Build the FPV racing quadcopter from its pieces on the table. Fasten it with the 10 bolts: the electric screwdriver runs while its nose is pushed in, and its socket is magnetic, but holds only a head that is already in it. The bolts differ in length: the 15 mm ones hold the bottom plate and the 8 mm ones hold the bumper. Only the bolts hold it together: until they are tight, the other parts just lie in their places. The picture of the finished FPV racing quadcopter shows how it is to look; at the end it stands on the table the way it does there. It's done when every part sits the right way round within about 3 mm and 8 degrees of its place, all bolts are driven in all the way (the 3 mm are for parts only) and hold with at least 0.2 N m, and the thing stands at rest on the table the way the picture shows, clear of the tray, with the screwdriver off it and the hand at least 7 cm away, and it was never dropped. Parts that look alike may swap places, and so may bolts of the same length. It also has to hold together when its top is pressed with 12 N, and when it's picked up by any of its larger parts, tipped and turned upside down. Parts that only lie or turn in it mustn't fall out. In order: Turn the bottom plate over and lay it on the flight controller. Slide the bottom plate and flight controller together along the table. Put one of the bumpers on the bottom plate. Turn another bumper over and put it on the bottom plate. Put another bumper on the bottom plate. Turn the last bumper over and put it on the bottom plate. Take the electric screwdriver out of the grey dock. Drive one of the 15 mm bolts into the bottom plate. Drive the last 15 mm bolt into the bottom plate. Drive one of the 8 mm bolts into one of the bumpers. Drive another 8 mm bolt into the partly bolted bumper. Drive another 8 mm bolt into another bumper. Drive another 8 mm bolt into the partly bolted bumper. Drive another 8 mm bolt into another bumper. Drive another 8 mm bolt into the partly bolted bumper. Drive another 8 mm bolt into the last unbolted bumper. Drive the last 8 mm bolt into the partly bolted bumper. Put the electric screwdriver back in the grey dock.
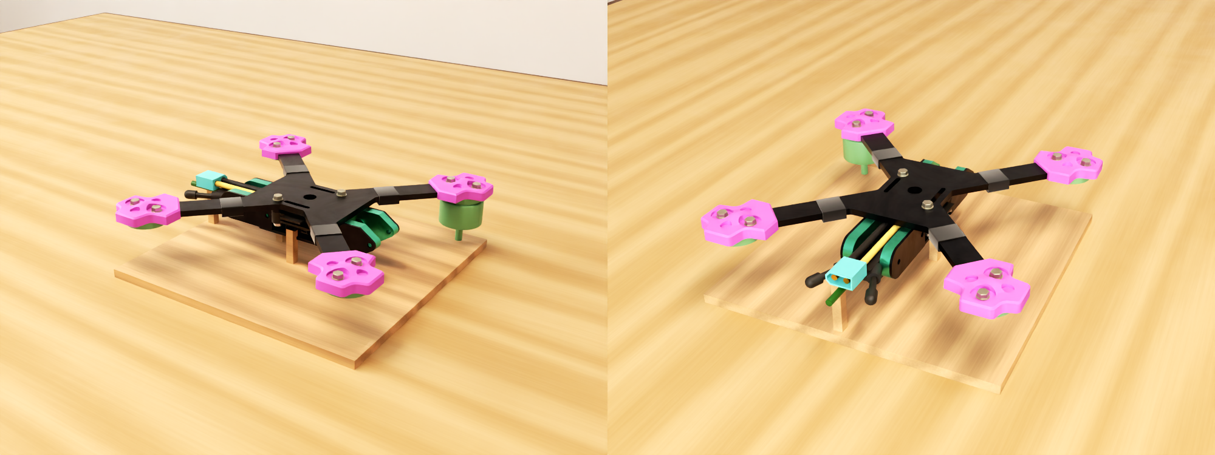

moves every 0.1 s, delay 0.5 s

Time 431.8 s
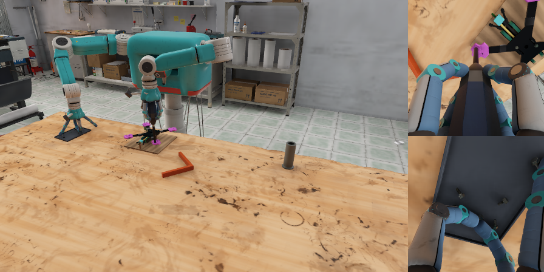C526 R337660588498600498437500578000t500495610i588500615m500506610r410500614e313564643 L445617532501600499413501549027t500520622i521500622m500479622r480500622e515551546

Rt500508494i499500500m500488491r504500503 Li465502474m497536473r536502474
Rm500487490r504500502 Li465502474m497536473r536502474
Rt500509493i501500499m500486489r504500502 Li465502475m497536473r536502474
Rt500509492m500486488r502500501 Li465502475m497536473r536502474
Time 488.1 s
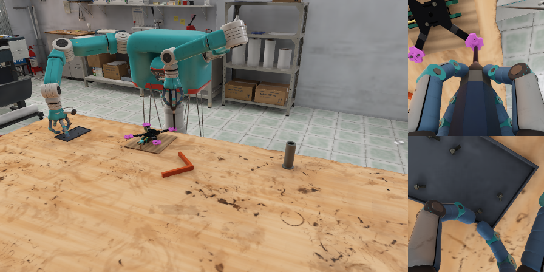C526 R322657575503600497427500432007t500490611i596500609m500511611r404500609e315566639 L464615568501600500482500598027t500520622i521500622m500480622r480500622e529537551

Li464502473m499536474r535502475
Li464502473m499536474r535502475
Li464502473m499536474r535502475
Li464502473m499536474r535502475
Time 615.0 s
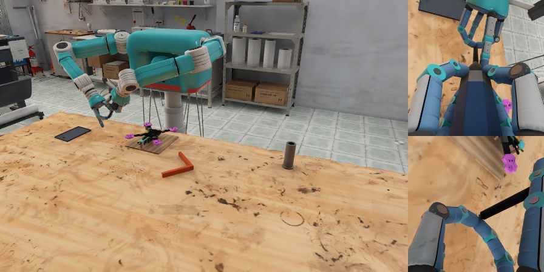C526 R383637575557574465447501415000t500495611i584500618m500505611r425500622e312572648 L400613557451568555471428563027t500520622i520500622m500480622r480500622e494560547

Rt500514487m500477475 L500497502525465471500i465497475r535497474e492485504
L500500501525465472500i465497475r535497474
L499494498523467474500i465497475r535497474
L501498500508488491500i465497475r535497474
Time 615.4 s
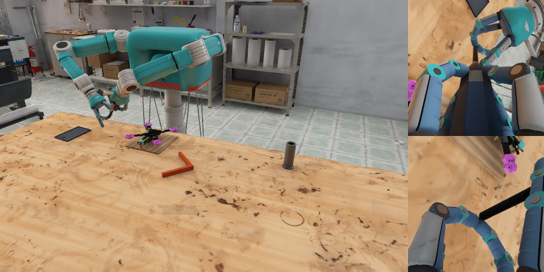C526 R383637575557574465447501415000t500495610i585500618m500506612r425500622e312571648 L400613557451568555421439505027t500520622i521500622m500480622r480500622e491554548

L500497501489515512500i465497475r535497474
L501498501486519516500i465497475r535497474
Rt500513488m500478478 L501498500494509508500i465497475r535497474
Rt500514487m500478477r499500500 Li465497475r535497474
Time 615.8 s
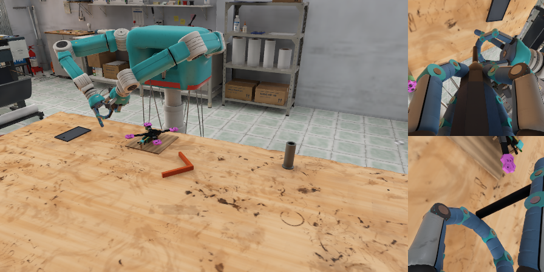C526 R383637574557574465447500415000t500497609i585500618m500503610r425500622e313570648 L399613557452568555417485446027t500520622i521500622m500480622r480500622e488548550

R500498501m500477476 L500497501500500501500i465497475r535497474
Rt500515486 Li465497475r535497474
Rr501500500 Li465497475r535497474
Li465497475r535497474
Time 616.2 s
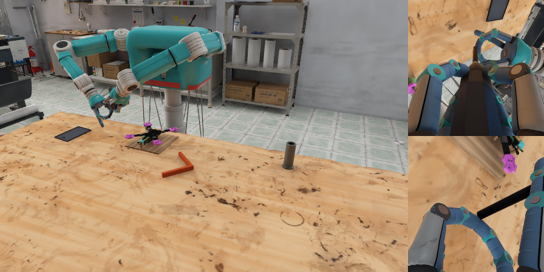C526 R383637575557574465447501415000t500497609i585500618m500503610r425500622e313570648 L400613557452568555414474456027t500520622i521500622m500480622r480500622e489548549

Rm500477475 Li465497475r535497474
Li465497475r535497474
Li465497475r535497474
Li465497475r535497474
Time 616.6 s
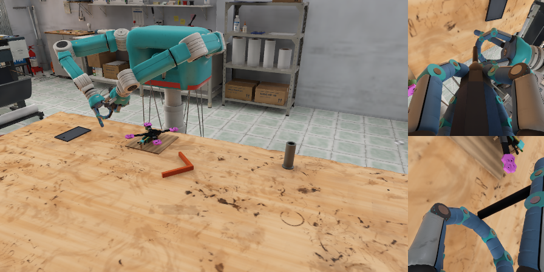C526 R383637575557574465447501415000t500497609i585500618m500503610r425500622e313570648 L400613557451568555414473457027t500520622i521500622m500480622r480500622e489549549

Li465497475r535497474
R501500501 Li465497475r535497474
Rt500511489i502500498m500481481r496500499 Li465497475r535497474
Rt500502497i507500495m500493493r488500494 Li465497475r535497474
Rt500494501m500505500r484500490 Li465497475r535497474
Rt500493502i508500494m500508501r486500491 Li465497475r535497474
Ri505500496r489500492 Li465497475r535497474
Rt500495502i504500496r493500495 Li465497475r535497474
Rt500498501i504500497 L501498501i465497475r535497474
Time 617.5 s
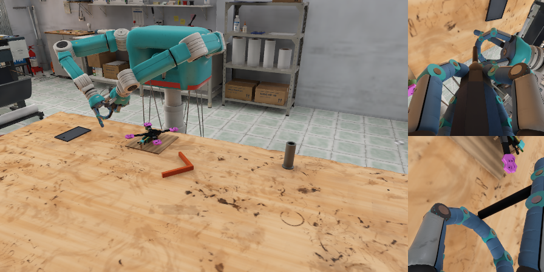C526 R383637575557574465447501415000t500497609i585500617m500503610r423500621e313570648 L400613557451568555414474457027t500520622i521500622m500480622r480500622e489549549

Li465497475r535497474
Ri503500497 Li465497475r535497474
R499499502 Li465497475r535497474
R498501504i501500499 Li465497475r535497474
